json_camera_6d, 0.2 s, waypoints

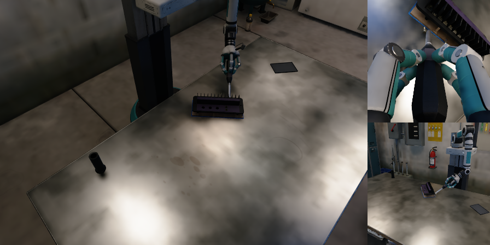R 263 -289 1389, -3 99 -9, -95 0 32, 26, tips 0 -20 145, 19 -6 145, 13 17 146, -13 18 146, -21 -6 145. Base. Camera 973, -1 -65 -76
{"arm": {"position": [0.263, -0.289, 1.389], "rotation": [-0.321, -0.100, -0.942, -0.947, -0.002, 0.323], "gripper": 0.026, "thumb": [0.000, -0.020, 0.145], "index": [0.019, -0.006, 0.145], "middle": [0.013, 0.017, 0.146], "ring": [-0.013, 0.018, 0.146], "little": [-0.021, -0.006, 0.145]}, "base": [0.000, 0.000, 0.000]}

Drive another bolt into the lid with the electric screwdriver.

{"arm": {"position": [0.269, -0.294, 1.390], "rotation": [-0.317, -0.103, -0.943, -0.948, -0.002, 0.319], "gripper": 0.011, "thumb": [-0.002, 0.003, 0.130], "index": [-0.015, 0.002, 0.120], "middle": [-0.019, -0.011, 0.112], "ring": [0.014, -0.016, 0.106], "little": [0.017, 0.013, 0.110]}, "base": [0.000, 0.000, 0.000]}
